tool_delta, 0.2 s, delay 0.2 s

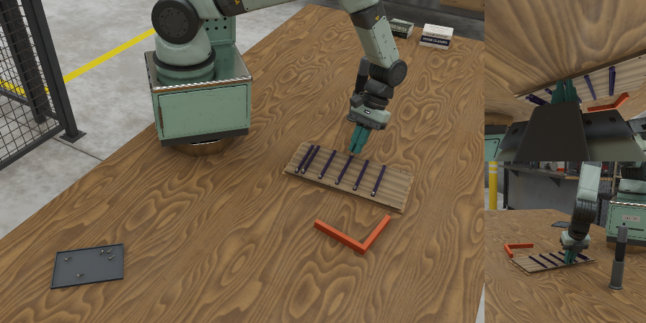R 321 770 973, -28 91 -32, 74 0 -67, 6. Camera 809, 1 65 76, 100 -1 0

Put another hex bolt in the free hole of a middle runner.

R501500503500500500494
